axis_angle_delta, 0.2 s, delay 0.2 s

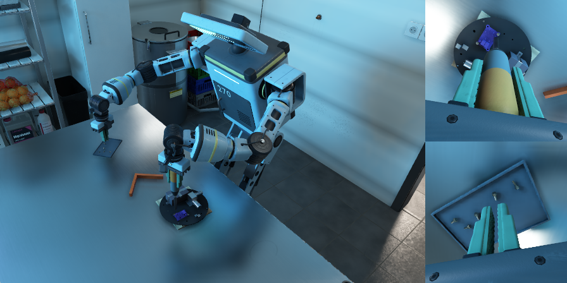R 610 -383 46, 0 0 -100, -92 -39 0, 7. L 603 240 212, 0 0 -100, 30 -95 0, 34. Base. Camera 1127 1029 1113, -53 -60 -60, -77 64 5

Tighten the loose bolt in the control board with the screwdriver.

right position: -0.1 0.0 0.0; gripper: 0.8
left position: 0.4 -0.3 0.1; rotation: 0.06 -0.26 0.96 2.1; gripper: 0.0
base: 0.0 0.0 0.0
